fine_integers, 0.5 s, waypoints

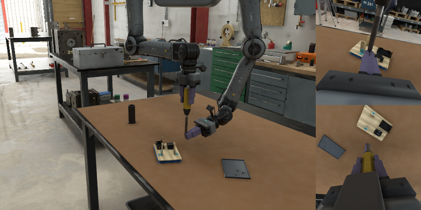R 234 82 243, 0 -1 -100, -35 -94 0, 32. L 225 89 79, 74 -62 -27, -64 -76 0, 1. Base. Camera 1417 395 594, -89 -34 -29, -36 93 1
23401,8178,24348,30875,-5540,68,3196,22509,8874,7863,20867,-7658,15800,95,0,0,0

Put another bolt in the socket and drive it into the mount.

23466,8227,24174,31213,-3598,11,0,22570,8891,7970,20822,-7651,15847,0,-6,7,-1
